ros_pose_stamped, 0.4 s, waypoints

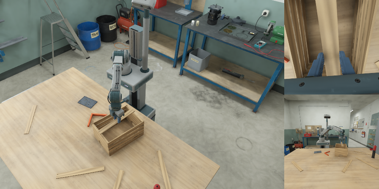R 583 422 207, 0 -1 -100, 13 99 -1, 32. Base. Camera 1237 1144 1351, -58 -45 -68, -63 78 2
pose: {position: {x: 0.5827, y: 0.4219, z: 0.2071}, orientation: {x: 0.066, y: 0.998, z: -0.005, w: 0.001}}
gripper: {position: 0.0324}
base: {forward: 0.0000, left: 0.0000, turn_left: 0.000}

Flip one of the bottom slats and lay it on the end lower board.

pose: {position: {x: 0.5808, y: 0.4563, z: 0.1811}, orientation: {x: 0.110, y: 0.994, z: -0.001, w: 0.001}}
gripper: {position: 0.0225}
base: {forward: 0.0000, left: 0.0000, turn_left: -0.001}
